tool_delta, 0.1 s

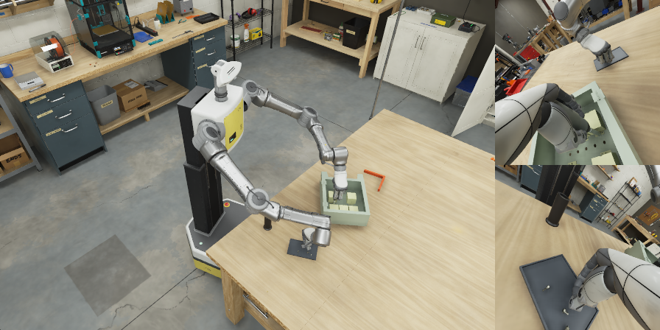R 285 1543 1056, 0 100 0, -22 0 98, 0, tips 19 44 122, 20 56 123, 7 48 69, -11 46 61. L 466 1427 1302, 3 100 8, -7 -8 99, 22, tips 15 -31 133, 27 -68 134, 8 -70 134, -11 -46 61. Base. Camera 1554, -1 68 74, 100 1 0

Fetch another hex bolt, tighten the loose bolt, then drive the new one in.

R500500500t500504499i501496499m500500500r500500500 L498504475500500500485t494466485i497515495m498516493r500501500 B500500500
